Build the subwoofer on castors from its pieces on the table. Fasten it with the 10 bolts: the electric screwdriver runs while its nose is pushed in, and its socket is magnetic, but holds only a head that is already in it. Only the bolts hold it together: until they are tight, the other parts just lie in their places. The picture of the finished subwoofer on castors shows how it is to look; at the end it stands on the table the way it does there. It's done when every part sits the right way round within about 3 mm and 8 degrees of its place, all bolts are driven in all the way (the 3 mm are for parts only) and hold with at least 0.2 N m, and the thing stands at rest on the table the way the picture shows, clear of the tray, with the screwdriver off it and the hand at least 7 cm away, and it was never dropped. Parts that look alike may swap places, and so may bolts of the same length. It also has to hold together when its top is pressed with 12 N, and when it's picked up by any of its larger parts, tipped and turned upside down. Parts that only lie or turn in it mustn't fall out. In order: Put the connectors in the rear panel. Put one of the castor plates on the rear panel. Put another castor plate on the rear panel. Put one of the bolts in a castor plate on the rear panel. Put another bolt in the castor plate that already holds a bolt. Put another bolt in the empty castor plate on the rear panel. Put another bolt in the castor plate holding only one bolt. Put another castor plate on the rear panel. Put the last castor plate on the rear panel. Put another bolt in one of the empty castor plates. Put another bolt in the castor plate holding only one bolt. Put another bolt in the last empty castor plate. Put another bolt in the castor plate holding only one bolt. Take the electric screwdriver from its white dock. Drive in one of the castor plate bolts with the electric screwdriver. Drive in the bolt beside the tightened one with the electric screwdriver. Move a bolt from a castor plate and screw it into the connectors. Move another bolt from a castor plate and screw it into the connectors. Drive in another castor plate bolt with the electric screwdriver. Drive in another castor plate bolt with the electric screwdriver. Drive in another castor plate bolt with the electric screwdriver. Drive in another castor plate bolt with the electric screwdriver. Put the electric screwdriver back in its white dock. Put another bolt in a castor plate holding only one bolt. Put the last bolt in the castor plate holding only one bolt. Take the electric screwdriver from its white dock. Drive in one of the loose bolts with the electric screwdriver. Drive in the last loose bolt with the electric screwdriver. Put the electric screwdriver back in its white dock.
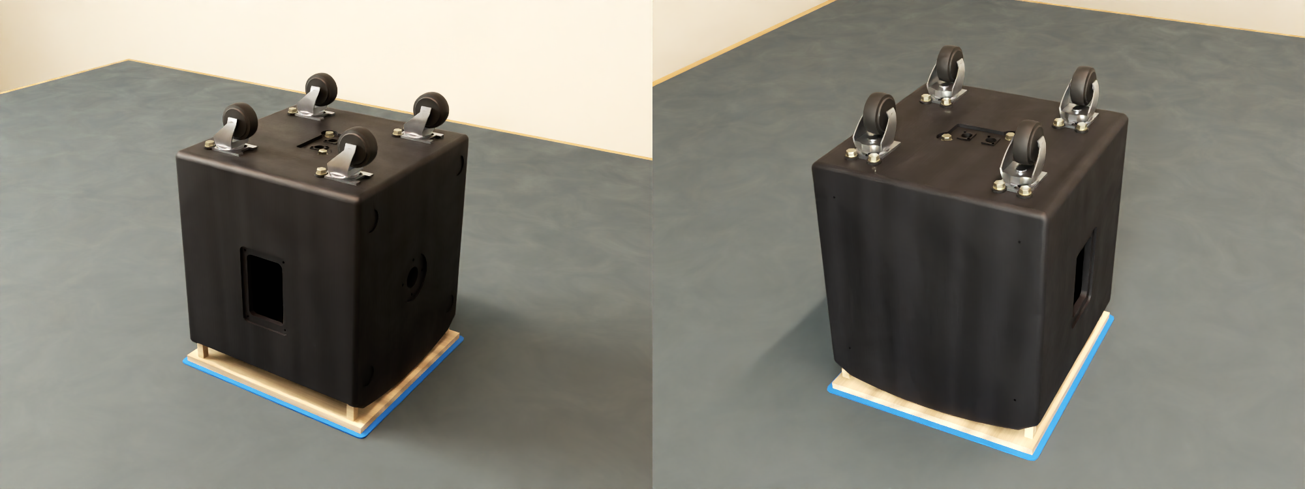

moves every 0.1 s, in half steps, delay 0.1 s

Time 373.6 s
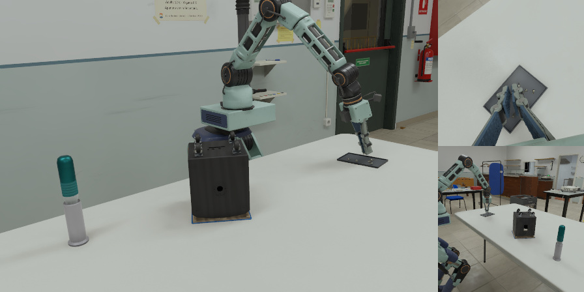C517 R629599569532595503517498402006e553470609

R428472468484528501500
R426472464482530501500
R430472468482530501500
R432474471482532499500
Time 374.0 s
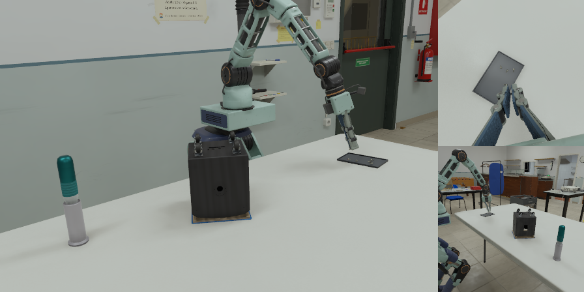C517 R613592561531594485496485401006e547462619

R432476471482532499500
R432476469482530497500
R434474469482530495500
R430474468482530493500
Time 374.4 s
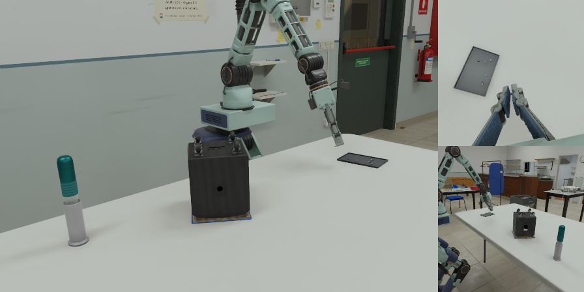C517 R598587554528590465473473408006e545456629

R432476467482530493500
R430478468482530491500
R430478466481528489500
R426476462481526487500
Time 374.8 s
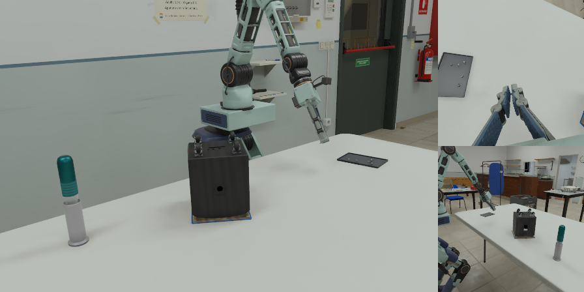C517 R583581547524582448451464421006e543454635

R424476462483526485500
R420474464483524485500
R420474464485522483500
R420474462487522481500
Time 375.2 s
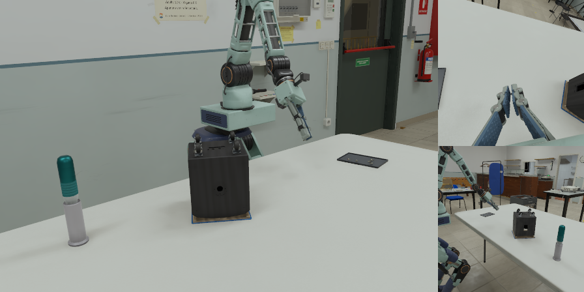C517 R568576539522572435435461435006e537452635

R418472458489520479500
R420472458491518478500
R416470458493516478500
R416470460497514478500
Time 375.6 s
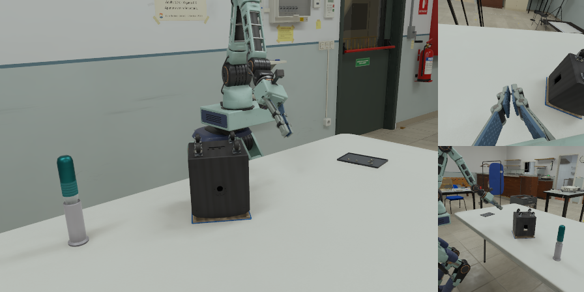C517 R548569529523562425419470450006e527452632

R414468458499512478500
R412468456501510478500
R412468456503510478500
R414466458503510480500
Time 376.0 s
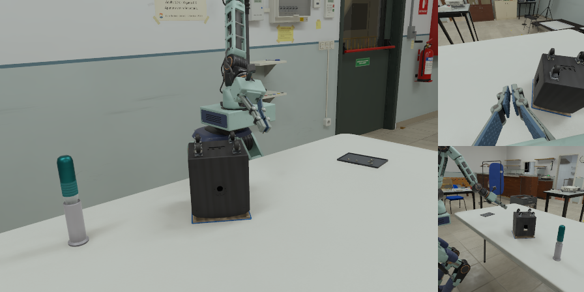C517 R529562520527558423411484457006e517453630

R422468460503508484500
R428472462505506486500
R436480463505506488500
R448488465503504490500
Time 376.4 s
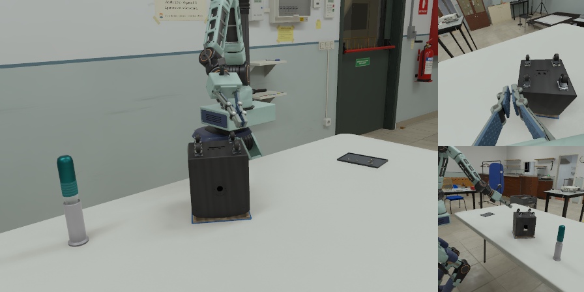C517 R514556512529557423408496461006e512454628

R468498466502502494500
R486508469
R499510478
hold
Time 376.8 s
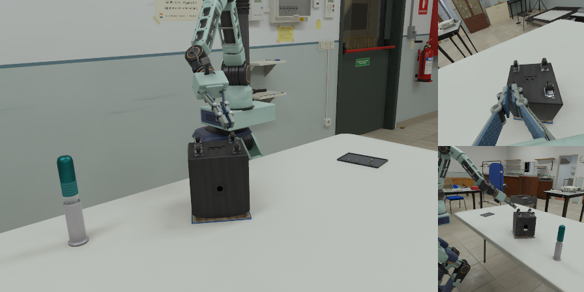C517 R506556504531557424407501463006e508457621

hold
hold
hold
hold
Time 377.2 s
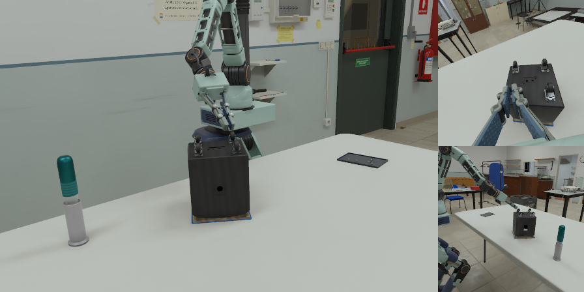C517 R507556504531557424407501463006e508457621

hold
hold
R500500500502500500500
hold
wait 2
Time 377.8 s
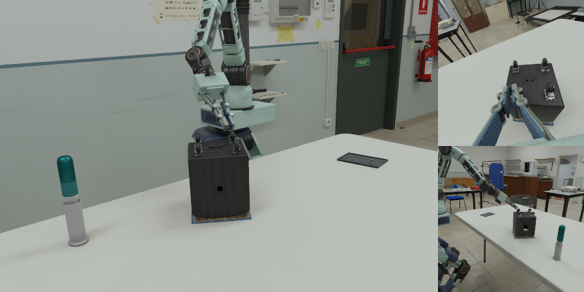C517 R507556504531558424407501463006e508457621

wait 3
R502504500492500496500
R502506502482500493500
R498510502473500489500
R498508500471500489500
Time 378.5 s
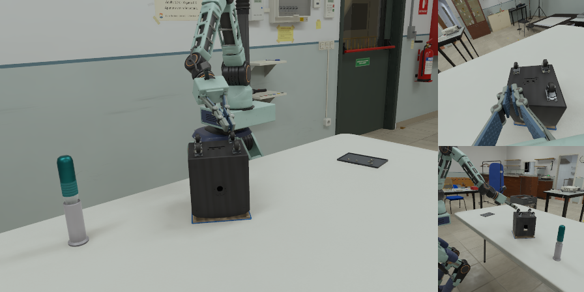C517 R507557504533550420407501463006e507458620

R496508500471500489500
R498508502471500489500
R498510502471500489500
R498510500474500491500e464538460
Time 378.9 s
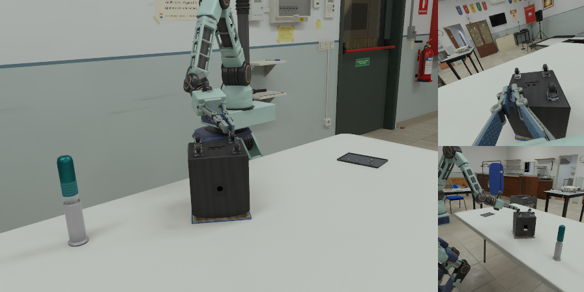C517 R506558504536526410407501463006e501465610

R500512500476500491500
R498510502476500491500
R500510502476500491500
R498510502476500491500
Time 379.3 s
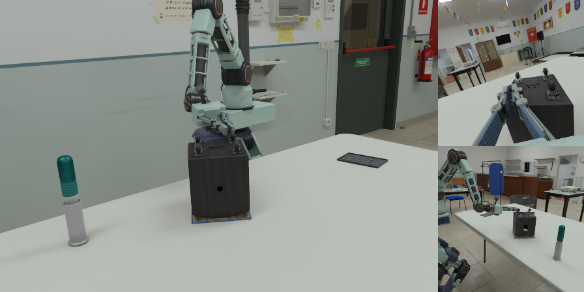C517 R506560504537509407407500463006e495472604

R500512500478500491500
R500510500482500493500
R500508502
R500506502498500498500
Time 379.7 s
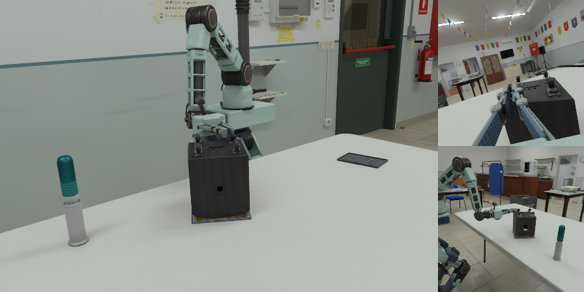C517 R506562504537493407407500463006e489483596

R500506500
hold
R500504500
R500504502
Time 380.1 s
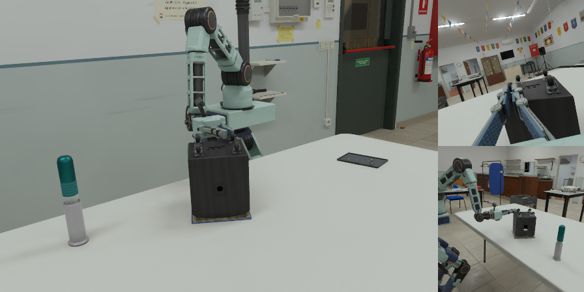C517 R506563504537493407407500463006e489484595

R500504502
R500506500
R500500500
hold
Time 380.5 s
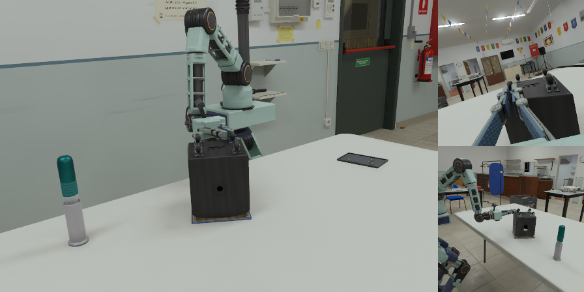C517 R506564505537493407407500463006e488485595

R500496500
hold
hold
hold
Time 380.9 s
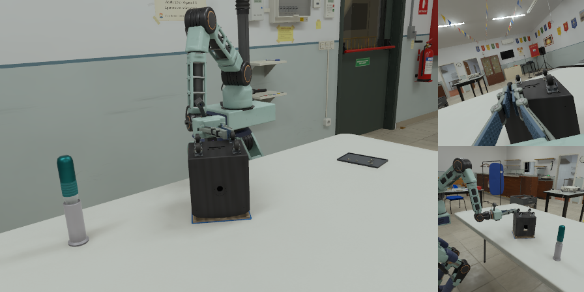C517 R506563505537493407407500463006e489484595

hold
hold
hold
R498500498
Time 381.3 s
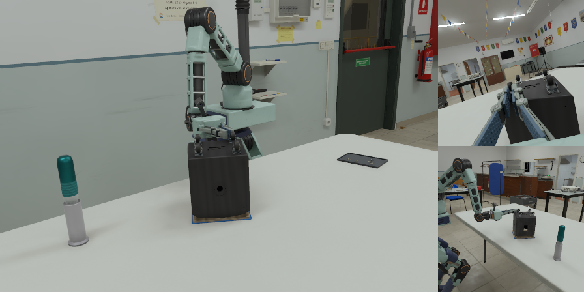C517 R506563505537493407407500463006e489484595

hold
R498502500
R500502502
hold
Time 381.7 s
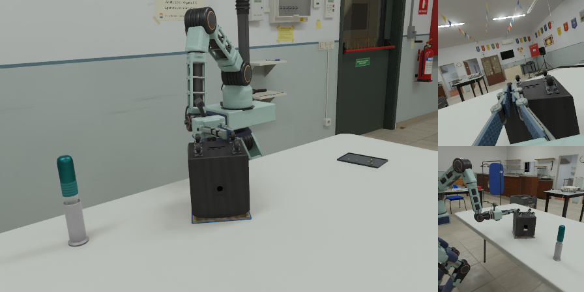C517 R506563505537493407407500463006e488484595

R502502502
R504502500
hold
R502498498
R502498496
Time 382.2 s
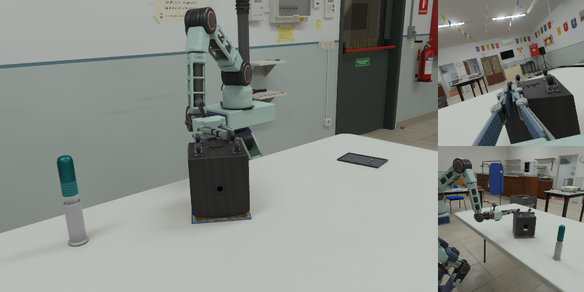C517 R506563505536493407407500463006e489484595

R500500496
R498500496
R500500498
hold
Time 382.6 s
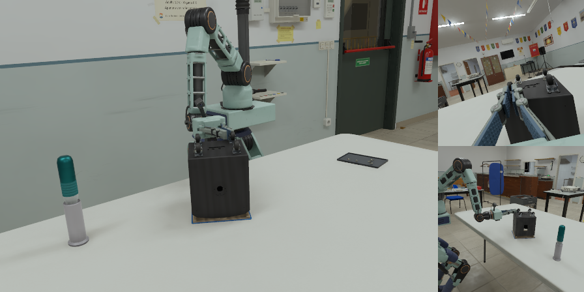C517 R506563505537493407407500463006e488484595

hold
hold
hold
hold
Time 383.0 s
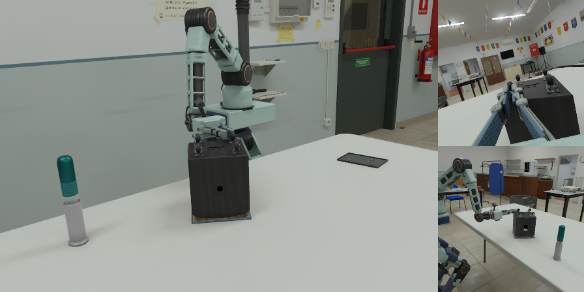C517 R506563505537493407407500463006e489484595

hold
R500500496
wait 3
R498502496
R498504496
R500506496
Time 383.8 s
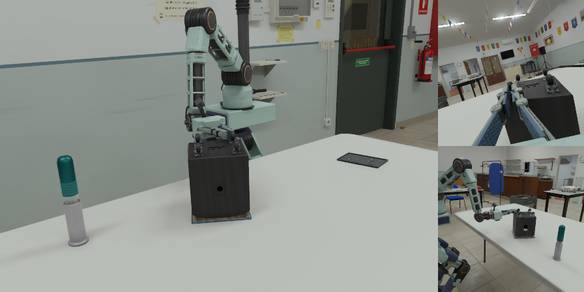C517 R506564505537493407407500463006e488485595

hold
R500504496
R500504496
R500506496
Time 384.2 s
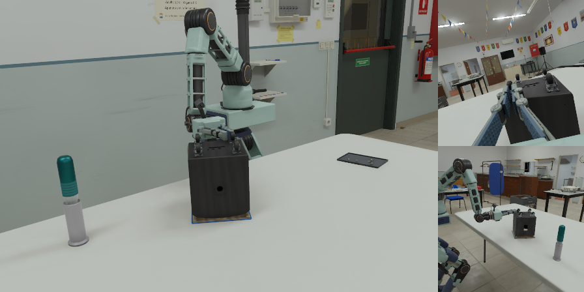C517 R506564505537493407407500463006e488485595

hold
R500502498
hold
hold
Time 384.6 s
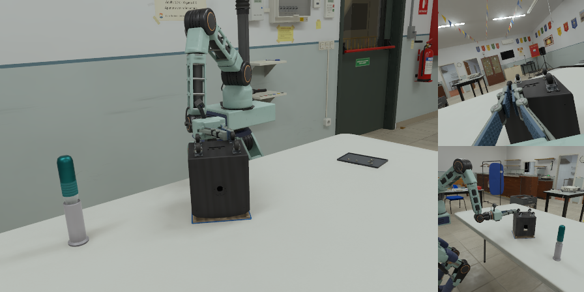C517 R506564505537493407407500463006e488485595

hold
hold
hold
hold
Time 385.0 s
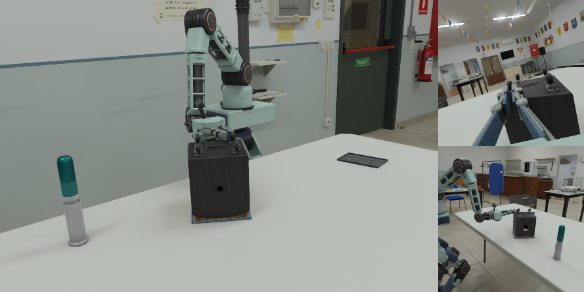C517 R506564505537493407407500463006e488485595

hold
R500502496500500500504
hold
hold
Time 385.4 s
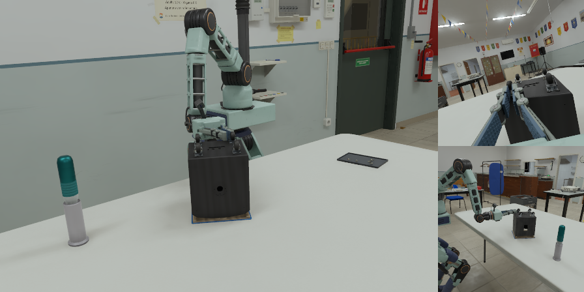C517 R506564504537493407407500463011e488485595

hold
hold
hold
hold
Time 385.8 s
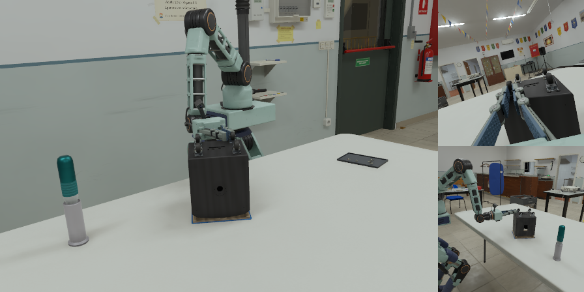C517 R506564504537493407407500463011e488486594

hold
hold
hold
hold
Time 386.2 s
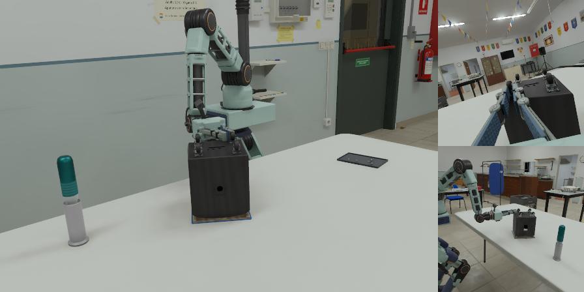C517 R506564504537493407407500463011e488485594

hold
hold
hold
hold
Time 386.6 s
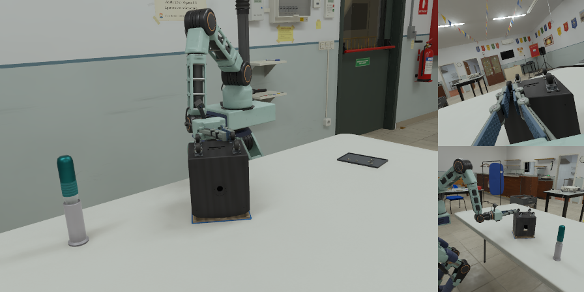C517 R506564504537493407407500463011e488485594

hold
hold
hold
hold
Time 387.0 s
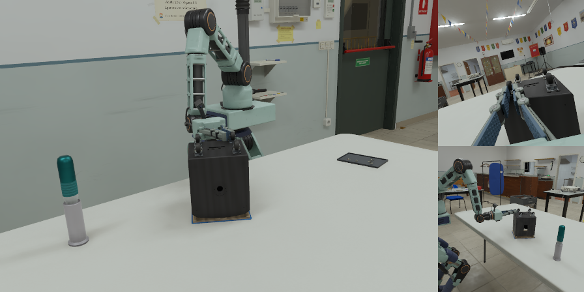C517 R506564504537493407407500463011e488485594

hold
hold
hold
hold
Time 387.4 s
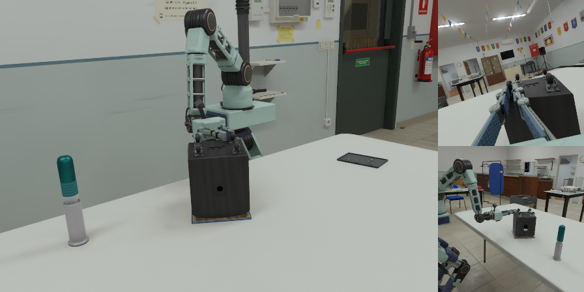C517 R506564504537493407407500463011e488485594

hold
hold
hold
hold
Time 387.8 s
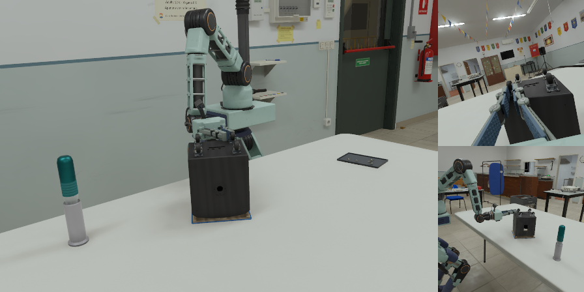C517 R506564504537493407407500463011e488485594

hold
hold
hold
hold
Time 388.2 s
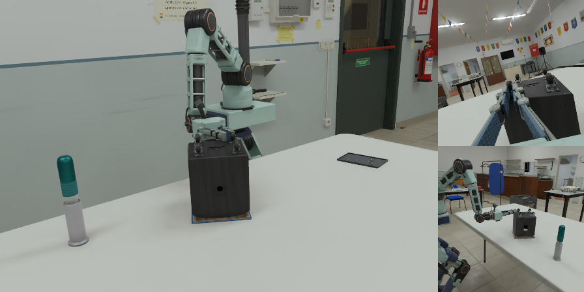C517 R506564504537493407407500463011e488485594

hold
hold
hold
hold
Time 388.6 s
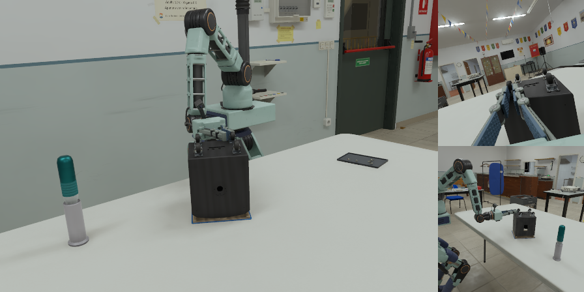C517 R506564504537493407407500463011e488485594

hold
hold
hold
hold
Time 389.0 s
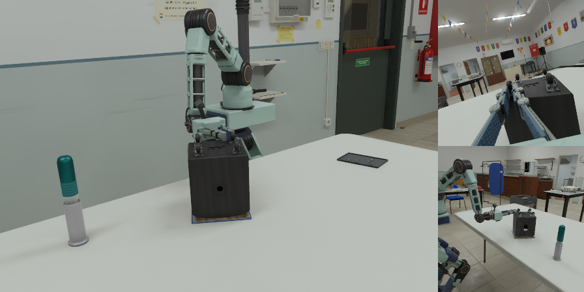C517 R506564504537493407407500463011e488485594

hold
hold
hold
hold
